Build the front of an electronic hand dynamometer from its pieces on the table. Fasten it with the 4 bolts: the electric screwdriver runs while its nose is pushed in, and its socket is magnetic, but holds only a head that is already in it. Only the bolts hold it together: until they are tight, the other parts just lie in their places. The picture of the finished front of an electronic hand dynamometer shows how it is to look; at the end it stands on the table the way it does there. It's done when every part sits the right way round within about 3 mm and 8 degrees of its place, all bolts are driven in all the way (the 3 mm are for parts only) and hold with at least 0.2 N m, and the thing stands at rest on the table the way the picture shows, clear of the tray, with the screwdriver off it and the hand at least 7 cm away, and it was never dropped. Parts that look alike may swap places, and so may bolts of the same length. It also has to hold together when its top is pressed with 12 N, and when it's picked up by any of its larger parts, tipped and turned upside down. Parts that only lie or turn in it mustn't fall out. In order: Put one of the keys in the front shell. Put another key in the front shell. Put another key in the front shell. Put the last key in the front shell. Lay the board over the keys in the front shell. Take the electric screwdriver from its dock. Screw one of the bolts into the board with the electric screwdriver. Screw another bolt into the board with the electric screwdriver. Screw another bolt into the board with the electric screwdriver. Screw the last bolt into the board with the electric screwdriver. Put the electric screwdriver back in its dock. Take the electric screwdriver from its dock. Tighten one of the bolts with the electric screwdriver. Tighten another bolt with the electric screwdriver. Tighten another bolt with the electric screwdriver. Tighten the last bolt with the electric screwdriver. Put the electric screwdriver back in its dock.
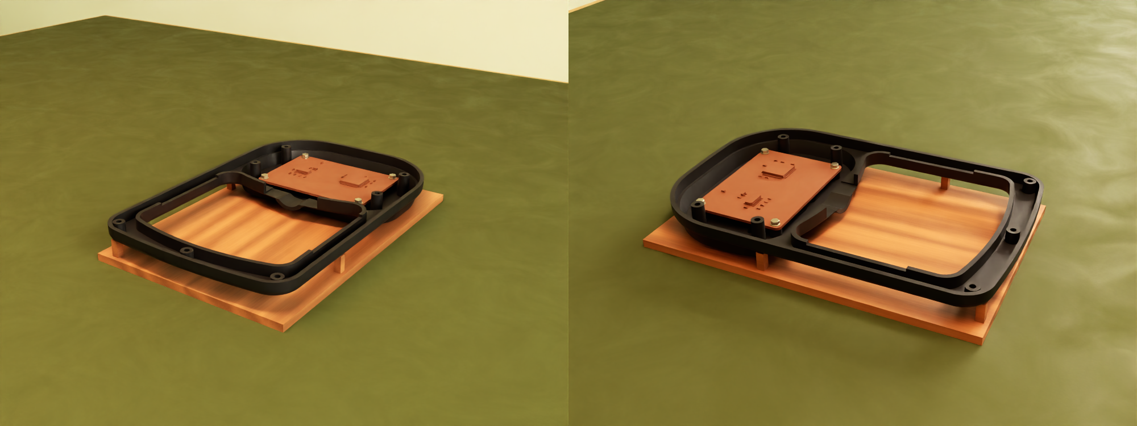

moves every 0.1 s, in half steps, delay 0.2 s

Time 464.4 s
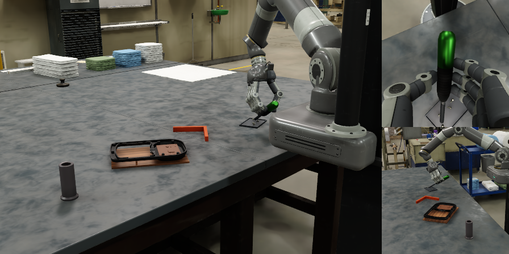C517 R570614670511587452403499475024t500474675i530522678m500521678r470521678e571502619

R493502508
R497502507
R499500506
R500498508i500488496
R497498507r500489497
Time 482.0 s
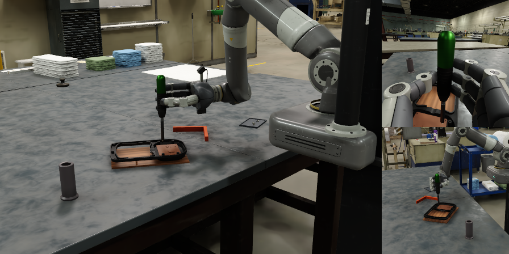C517 R474590614407501463463500593024t500474675i530521678m500521678r470522678e536500598

hold
hold
hold
hold
hold
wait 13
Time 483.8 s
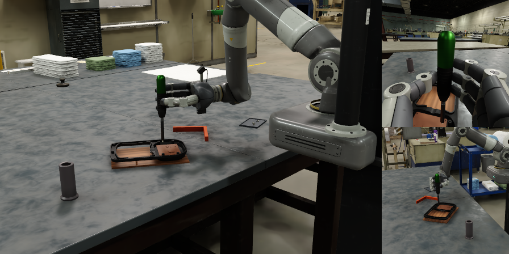C517 R474590614407501463463500593024t500474675i530521678m500521678r470522678e536500598

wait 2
R498500500
R496500501
R492502502
R488504501
R486504501
R486504501
R490504502
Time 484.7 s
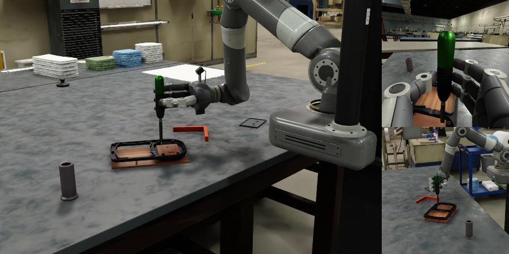C517 R472591615407501463463500593024t500474675i530521678m500521678r470522678e535501598

R494504501
R496504501
hold
R500500500
hold
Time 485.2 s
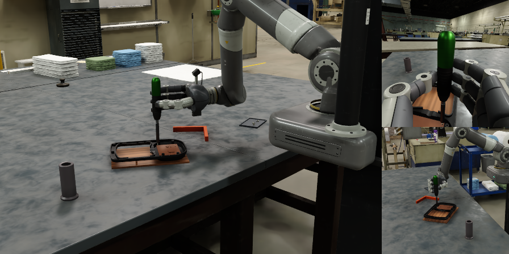C517 R470593615407501463463500593024t500474675i530521678m500521678r470522678e534503598

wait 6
R500500500
hold
R500500502
R500500502
hold
R500500500
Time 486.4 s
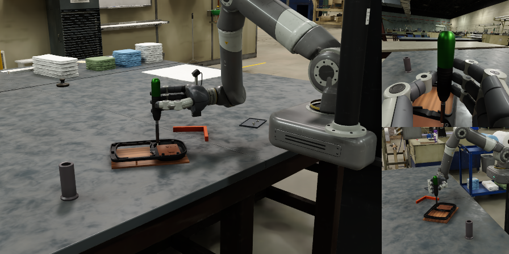C517 R469593615407501463463500593024t500474675i530521678m500521678r470522678e534503598

R500502500
hold
R502500500
R502500500
R500502500
hold
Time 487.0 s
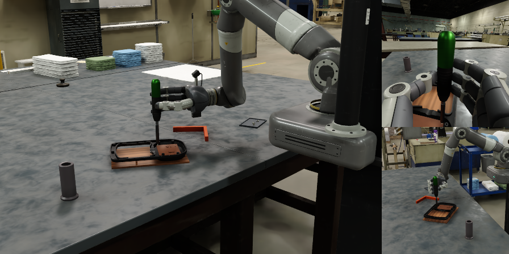C517 R470594615407501463463500593024t500474675i530521678m500521678r470522678e533504598

R500502500
hold
R500502500
hold
R502502500
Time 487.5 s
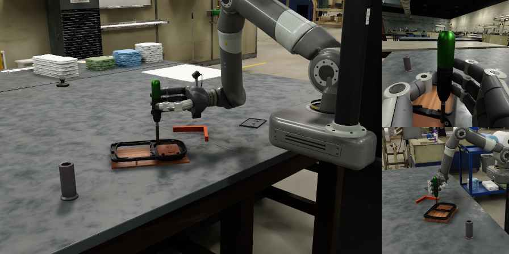C517 R469594615407501463463500593024t500474675i530521678m500521678r470521678e533505599

R502504500
R500506498
hold
R500506500
R500500500
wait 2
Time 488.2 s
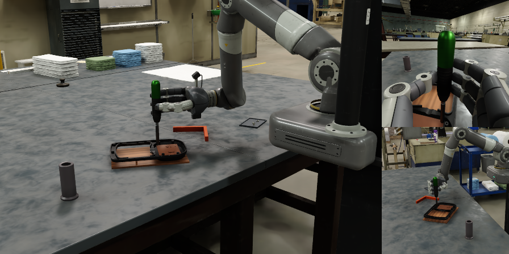C517 R469595615407500464464500593024t500474675i530521678m500521678r470521678e533505599

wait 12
R500502498
hold
R502502498
hold
R502502500
R502502502
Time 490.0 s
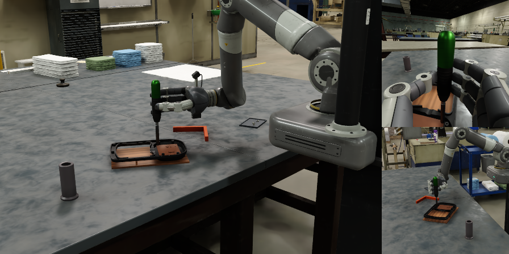C517 R469594615407501464464500593024t500474675i530521678m500521678r470522678e533505599

R501504504
hold
R498502500
R498502498
R499502496
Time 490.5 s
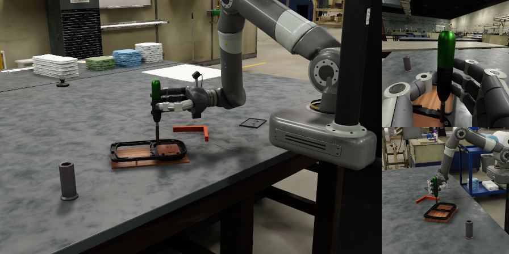C517 R470595616407500463463500593024t500474675i530521678m500521678r470521678e534505599

hold
R500506498m500487495
R500510500
R502510500
R502510500
